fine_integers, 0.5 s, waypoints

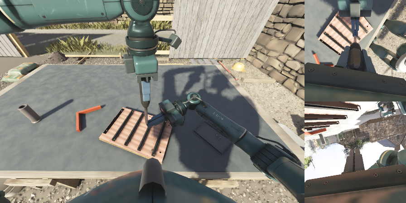R 385 12 134, -41 89 -21, -91 -42 0, 2. L 381 21 295, 0 -1 -100, -98 -20 0, 30. Base. Head 0 43. Camera 112 0 509, 73 0 -68, 0 -100 0
38475,1199,13361,-17092,10939,13805,158,38108,2118,29469,24274,-19852,49,2973,0,0,0,17,7494

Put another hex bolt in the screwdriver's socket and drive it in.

38465,1197,13369,-17091,10939,13802,0,38042,2141,30582,24275,-19853,53,0,-1,-3,-1,-5,7493
